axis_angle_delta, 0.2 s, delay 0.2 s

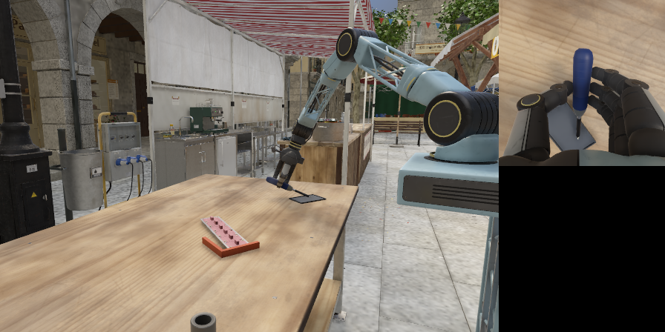R 775 -420 834, 33 14 -93, 40 -91 0, 25, tips 0 -26 175, 30 23 178, 0 22 178, -30 22 178. Base. Camera 82 1012 1177, 51 -84 -16, -86 -52 0

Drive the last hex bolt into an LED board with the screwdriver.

position: -1.0 -0.5 0.0; rotation: 0.13 0.93 -0.35 0.1; gripper: 1.0; thumb: 0.0 2.6 -1.1; index: 0.0 -1.3 -0.4; middle: 0.0 -1.5 -0.5; ring: 0.0 -1.5 -0.5
base: 0.0 0.0 0.0
